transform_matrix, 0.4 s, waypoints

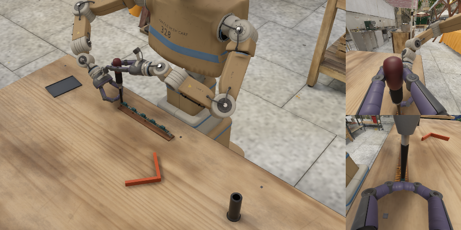R 373 -112 37, 1 87 -50, 100 0 1, 0, tips 0 -6 130, 0 5 130. L 358 -114 226, 20 -97 -17, -98 -20 2, 11, tips 0 -9 150, 0 -37 157. Base. Camera 1220 992 1178, -55 -50 -67, -67 74 -1
right matrix: -0.007 1.000 0.007 0.373 0.502 -0.003 0.865 -0.112 0.865 0.010 -0.502 0.037; gripper: 0.000; thumb: 0.000 -0.006 0.130; index: 0.000 0.005 0.130
left matrix: 0.053 -0.979 0.199 0.358 -0.158 -0.205 -0.966 -0.114 0.986 0.020 -0.165 0.226; gripper: 0.011; thumb: 0.000 -0.009 0.150; index: 0.000 -0.037 0.157
base: 0.000 0.000 0.000

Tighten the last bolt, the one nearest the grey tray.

right matrix: -0.007 1.000 0.008 0.373 0.502 -0.003 0.865 -0.112 0.865 0.010 -0.502 0.037; thumb: 0.000 -0.005 0.128; index: 0.000 0.000 0.127
left matrix: 0.053 -0.979 0.199 0.357 -0.158 -0.205 -0.966 -0.114 0.986 0.020 -0.165 0.213; gripper: 0.000; thumb: 0.010 -0.057 0.109; index: -0.010 0.021 0.143
